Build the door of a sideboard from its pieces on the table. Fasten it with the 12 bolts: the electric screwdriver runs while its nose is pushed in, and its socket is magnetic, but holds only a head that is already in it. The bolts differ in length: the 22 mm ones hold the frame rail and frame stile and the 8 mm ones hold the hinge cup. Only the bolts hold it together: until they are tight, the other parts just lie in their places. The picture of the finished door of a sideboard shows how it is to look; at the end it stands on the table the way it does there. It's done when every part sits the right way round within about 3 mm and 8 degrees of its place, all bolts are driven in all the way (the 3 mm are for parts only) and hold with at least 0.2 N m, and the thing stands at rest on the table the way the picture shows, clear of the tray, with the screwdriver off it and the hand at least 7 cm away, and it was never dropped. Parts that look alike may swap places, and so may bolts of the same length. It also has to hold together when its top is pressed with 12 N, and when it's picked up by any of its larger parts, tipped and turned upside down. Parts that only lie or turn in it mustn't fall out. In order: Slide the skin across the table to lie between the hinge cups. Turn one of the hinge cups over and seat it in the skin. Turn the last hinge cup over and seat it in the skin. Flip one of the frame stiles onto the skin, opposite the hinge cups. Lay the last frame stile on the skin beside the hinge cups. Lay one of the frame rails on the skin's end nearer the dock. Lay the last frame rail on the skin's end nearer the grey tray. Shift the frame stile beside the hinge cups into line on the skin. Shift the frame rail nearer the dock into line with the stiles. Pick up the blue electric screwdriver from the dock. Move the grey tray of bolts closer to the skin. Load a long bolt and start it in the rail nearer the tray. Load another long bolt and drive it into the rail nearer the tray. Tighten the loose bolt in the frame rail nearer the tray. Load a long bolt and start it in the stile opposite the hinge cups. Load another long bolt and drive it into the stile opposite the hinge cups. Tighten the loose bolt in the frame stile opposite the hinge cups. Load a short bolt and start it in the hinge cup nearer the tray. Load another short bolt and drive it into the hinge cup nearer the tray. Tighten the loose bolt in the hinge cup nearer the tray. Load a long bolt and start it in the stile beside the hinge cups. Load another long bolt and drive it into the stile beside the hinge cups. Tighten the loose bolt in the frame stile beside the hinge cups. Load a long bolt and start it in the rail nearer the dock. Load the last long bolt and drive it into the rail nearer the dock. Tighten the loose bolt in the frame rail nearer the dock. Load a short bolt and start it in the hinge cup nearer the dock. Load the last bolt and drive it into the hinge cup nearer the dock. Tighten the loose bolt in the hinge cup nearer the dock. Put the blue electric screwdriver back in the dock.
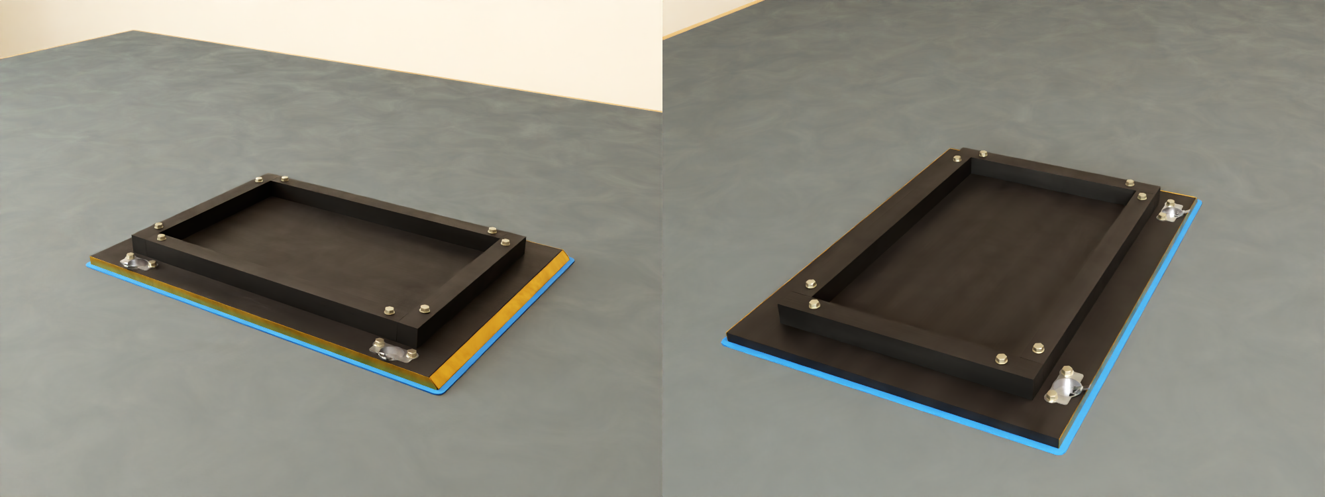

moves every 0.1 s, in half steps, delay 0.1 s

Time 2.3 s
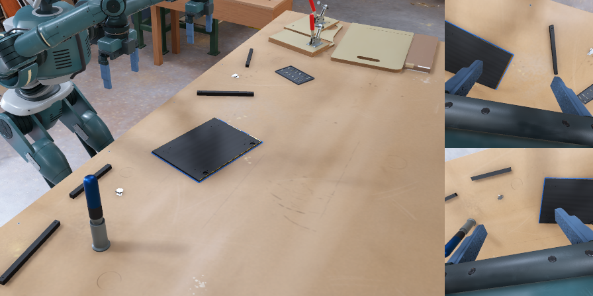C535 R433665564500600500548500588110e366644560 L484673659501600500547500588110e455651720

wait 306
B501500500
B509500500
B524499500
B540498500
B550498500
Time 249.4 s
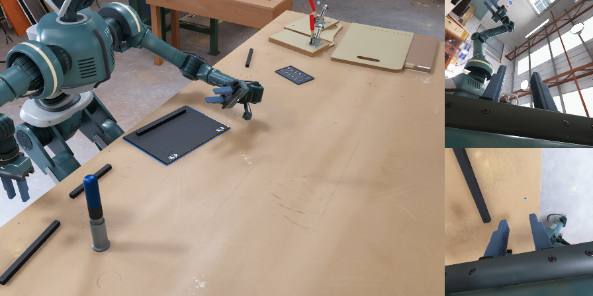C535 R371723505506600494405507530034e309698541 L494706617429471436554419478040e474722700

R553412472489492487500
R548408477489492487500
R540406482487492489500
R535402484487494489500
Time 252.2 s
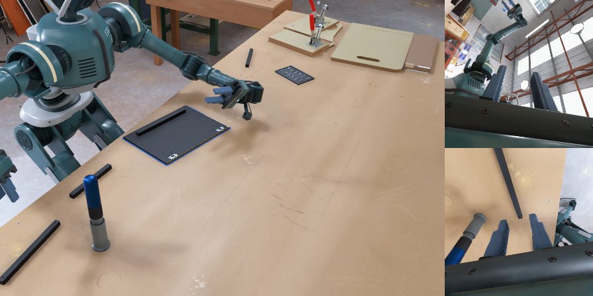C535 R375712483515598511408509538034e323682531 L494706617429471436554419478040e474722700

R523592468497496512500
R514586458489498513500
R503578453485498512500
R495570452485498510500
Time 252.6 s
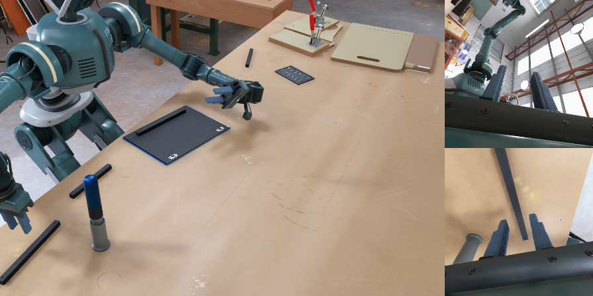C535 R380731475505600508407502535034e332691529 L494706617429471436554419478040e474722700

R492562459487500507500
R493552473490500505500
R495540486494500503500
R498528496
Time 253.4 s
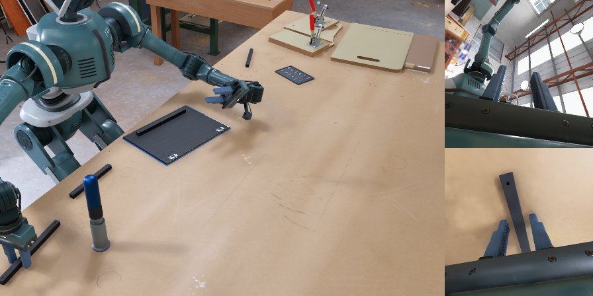C535 R378747468500600500406500535034e334696529 L494706617429471436554419478040e474722700

R500500500
hold
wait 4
R500500500500500500466
hold
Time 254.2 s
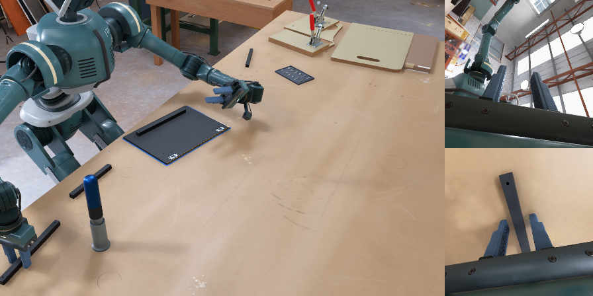C535 R378747468500600500406500535031e334696529 L494706617429471436554419478040e474722700

hold
hold
hold
hold
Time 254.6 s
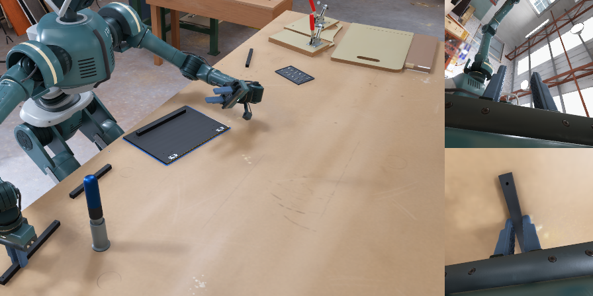C535 R378747468500600500406500535014e334696529 L494706617429471436554419478040e474722700

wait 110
R500498500 L500498500500500500494
R500490500 L501488506498500498500
R500480500 L499474512495498494500
R502466504500498500500 L498454522491496491500
R509456511500494500500 L499438530489494487500
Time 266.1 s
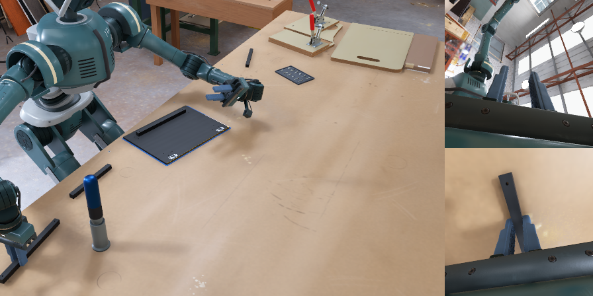C535 R378744468500600500406500535014e334694529 L494702619429471436552417480034e475721703

R519448524500488500500 L498422540486492483500
R528444539500480500500 L499414548484490482500
R538444556500472500500 L500414556484486480500
R547448568500466500500 L504422562486480479500
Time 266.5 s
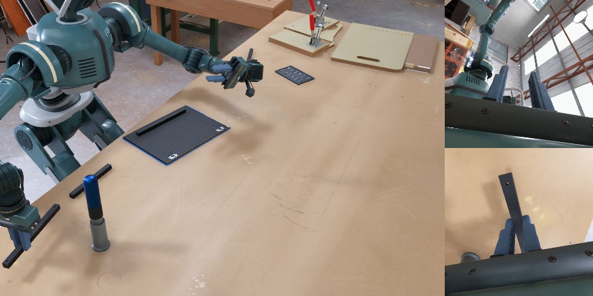C535 R383733474500600499403500524014e332691529 L494685628430473434541409493034e476717713

R552452573502462500500 L509434569490474477500
R554452577502460500500 L514446577493468475500
R554452579502460500500 L520460582500462476500
R554452579502460500500e521494494 L529472587502456478500
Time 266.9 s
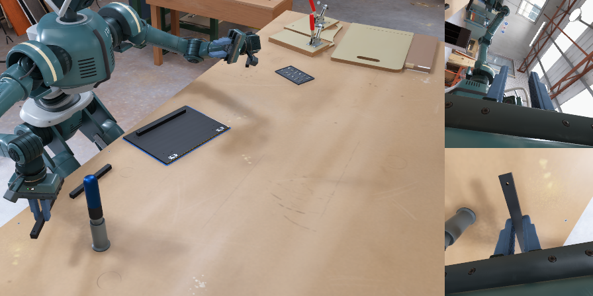C535 R394722490500600499400500495014e334691528 L496672643441481422524403506034e473712732

R554452579502460500500e525484491 L537488591506450479500
R552452577500460500500e531484491 L544500592510448483500
R552456575500462500500e535482492 L545512588515450486500
R552460571502464500500e537474492 L545520582515452490500
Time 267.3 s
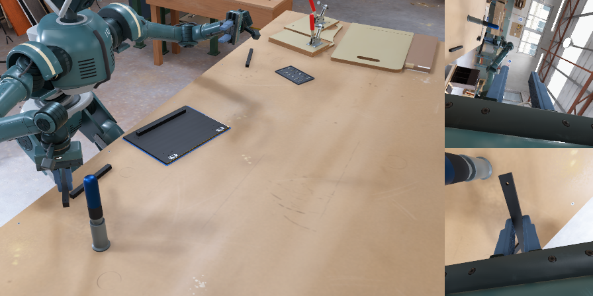C535 R405712507500600499406500466014e340688526 L504670663472492404508400506034e461704756

R542470560502470500500e532474495 L537522569516462494500
R533482549502474500500 L530522553514472497500e455462547
R531488543502478500500e524486498 L525518544512474497500e466498526
R533488545500478500500 L527522547512474499500e471532513
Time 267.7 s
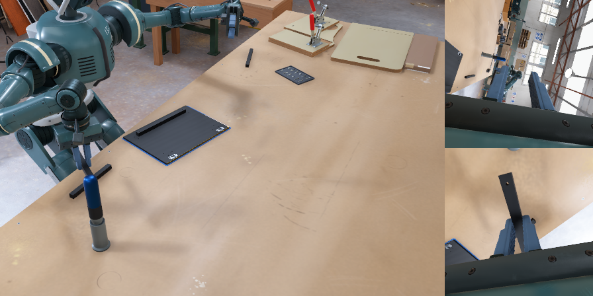C535 R414707519500600500416500446014e347684525 L512674677499504400502400496034e450696767

R545488562500468498500e534476499 L533528569516466500500
R554496579500460500500e542468500 L539540588522460504500e457546510
R559496586500456500500e550462501 L538544599527456505500
R559498586502456500500e557464504 L538546601527456507500
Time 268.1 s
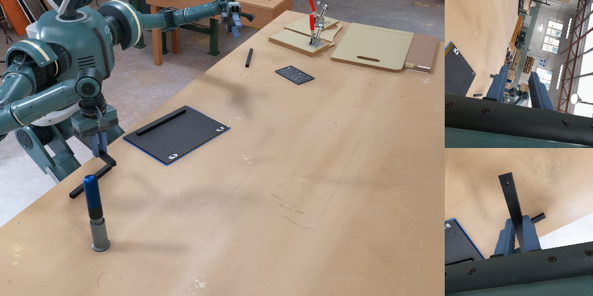C535 R424705534500600499432500427014e356678525 L519681693525518405506402483034e441705770

R559498586502456500500e561458508 L530542599527460507500
R559502586500456500500 L525546602527460509500
R561500588500454498500e576480518 L521548602529462513500
R561500588502454500500e575470524 L513550603530462517500
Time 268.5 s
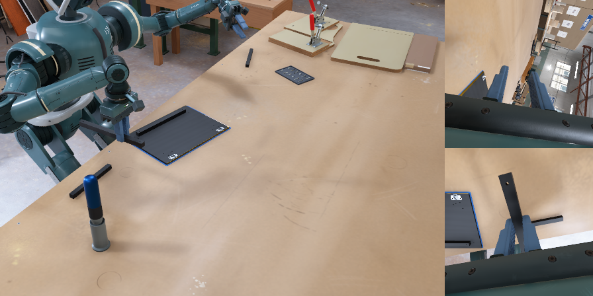C535 R437705553500600500460500408014e372671528 L525691715550538422520407468034e433707772

R559502584502456500500 L505550604530462519500
R559510582500458498500 L499550605531464523500
R559524580500458498500 L490552602531464527500
R559532580500458500500 L482552598531464531500
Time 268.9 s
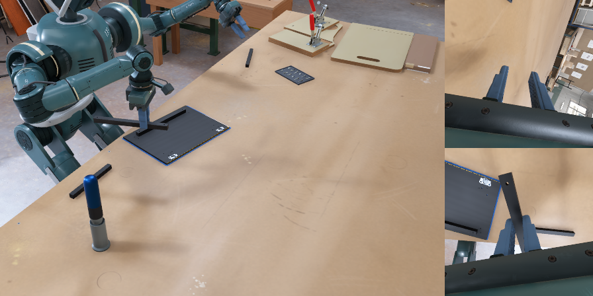C535 R450706571500600500492500400014e389668535 L526702737560561449544421457034e429707774

R556540579502460500500e573508543 L473552591530464537500
R556548579502462500500 L464552582526466542500
R556550577500462498500 L455554567523468544500
R554550577500460498500 L447556554519468546500
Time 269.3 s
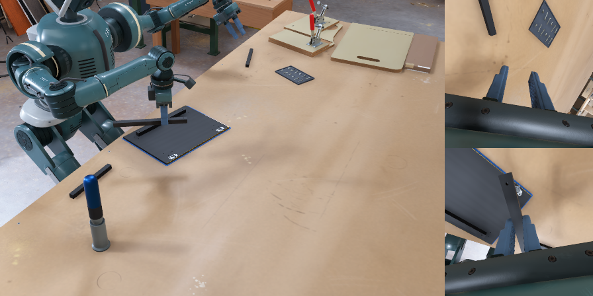C535 R462715588499600500522501402014e404671545 L520713756550584478573446459034e427703776

R554548577500460498500 L440558538515468551500
R554550579500460500500 L436556523513470551500e505474506
R554550577500460500500 L441550510509474547500
R552548575502462498500 L448540501506478540500
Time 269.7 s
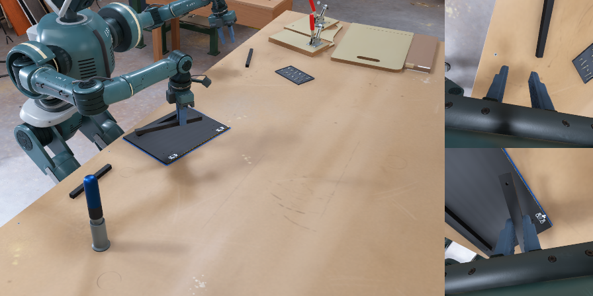C535 R473726605499600500550501414014e418676559 L507725764520598497595480474034e427699777

R549544569502464498500 L462528500503484530500
R545538562500468498500 L476518498502490520500
R535530547500476498500 L488508499
R523520532500484498500 L496502498500498502500
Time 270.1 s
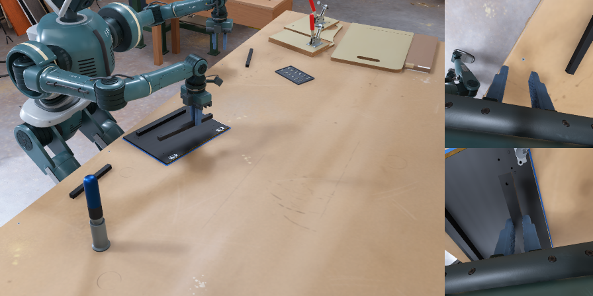C535 R483735620500600500571501429014e426681573 L500731764500600500599500485034e429698777

R512510515500492500500
R505502506500496500500 L500500500
hold
hold
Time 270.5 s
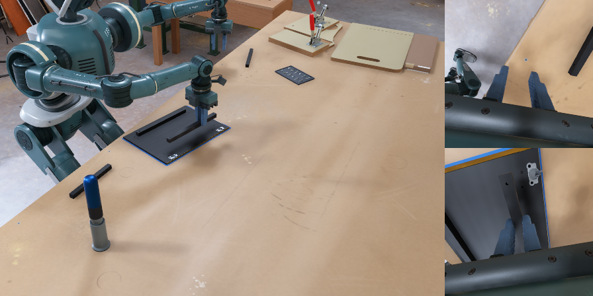C535 R486737623500600500575500433014e427681576 L499731764500600500599500485034e428698777

hold
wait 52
R500504496
R499508492
R500514484
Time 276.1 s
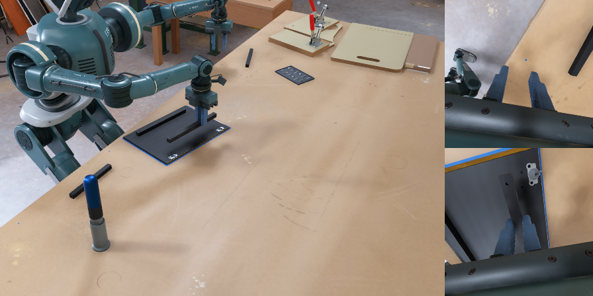C535 R486737622500600500575500433014e426682575 L499731764500600500599500485034e428698777

R502520480
R502524480
R502524482
R501522488
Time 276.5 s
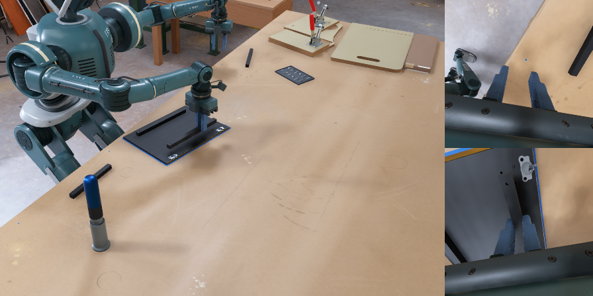C535 R486742618500600501575500433014e425684573 L499731764500600500599500485034e428698777

R501518494
R500512498
R500506500500502500500
R500504500
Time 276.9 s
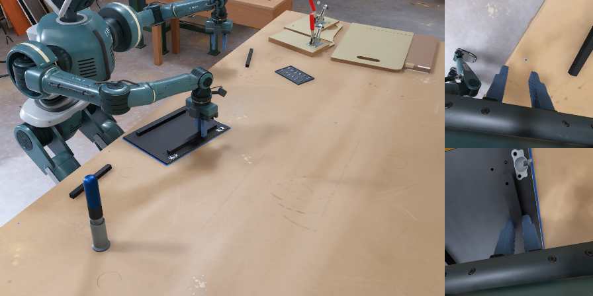C535 R486745617500600500574500433014e425686573 L499731764500600500599500485034e428698777

R500504500500504500500
R500504500500506500500
R500504498500506500500
R500504498500506500500
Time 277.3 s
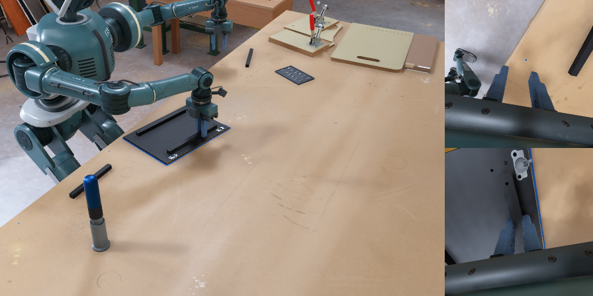C535 R486745617500600500574500432014e425686573 L499731764501600500599499485034e428698777

R500504498500506500500
hold
hold
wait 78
R500504500500504500516
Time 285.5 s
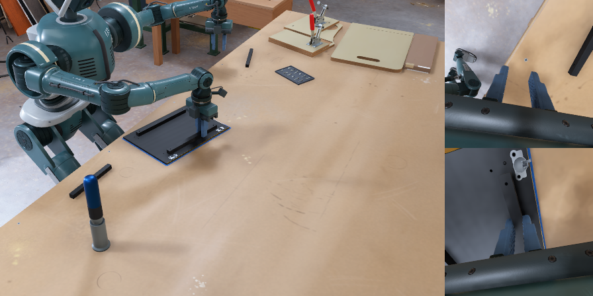C535 R486745617500600500573500431014e425686573 L499731764501600500599499485034e428698777

L506492495500502500500
L513482489500502496500
R500498500500500500500 L524466479497504492500
R498492500500498500500 L533450470497508490500
